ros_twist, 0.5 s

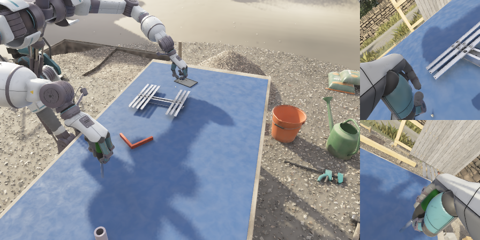R 751 -636 292, 4 -2 -100, 97 -25 5, 22, tips 21 35 153, 34 78 155, 9 77 154. L 720 375 83, 0 0 -100, -98 20 0, 0, tips 24 -44 133, 27 -72 135, 9 -54 93. Base. Camera 1222 -1229 968, -24 77 -59, 95 30 2

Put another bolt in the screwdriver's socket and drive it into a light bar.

right_twist: {linear: {x: -0.076, y: 0.208, z: 0.032}, angular: {x: 0.02, y: 0.06, z: 0.29}}
right_gripper: {position: 0.007}
right_thumb: {thumb_x: 0.000, thumb_y: 0.000, thumb_z: 0.000}
right_index: {index_x: 0.000, index_y: 0.000, index_z: 0.000}
right_middle: {middle_x: 0.000, middle_y: 0.000, middle_z: 0.000}
left_twist: {linear: {x: 0.000, y: 0.000, z: 0.000}, angular: {x: 0.00, y: 0.00, z: 0.00}}
left_gripper: {position: 0.001}
left_thumb: {thumb_x: 0.000, thumb_y: 0.000, thumb_z: 0.000}
left_index: {index_x: 0.000, index_y: 0.000, index_z: 0.000}
left_middle: {middle_x: 0.000, middle_y: 0.000, middle_z: 0.000}
cmd_vel: {linear: {x: 0.000, y: 0.000}, angular: {z: 0.000}}
